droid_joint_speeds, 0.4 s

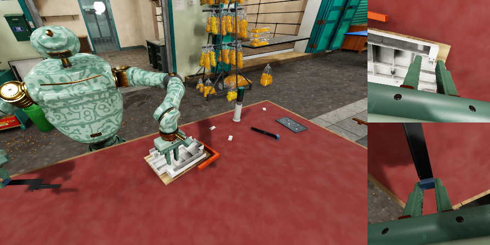R joints 62 64 -44 128 134 -142 -138, 415 -316 86, -3 -8 -100, 93 -37 0, 20. L joints 106 43 -92 75 125 -107 -101, 622 307 104, 1 0 -100, 23 -97 0, 25. Torso joints 199. Base. Camera 1084 173 598, -77 32 -55, 41 91 -5

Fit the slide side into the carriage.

[0.00, 0.00, 0.00, 0.00, 0.00, 0.00, 0.00, 1.00, 0.00, 0.00, 0.00, 0.00, 0.00, 0.00, 0.00, 0.77, 0.000, 0.005, 0.174, -0.004]
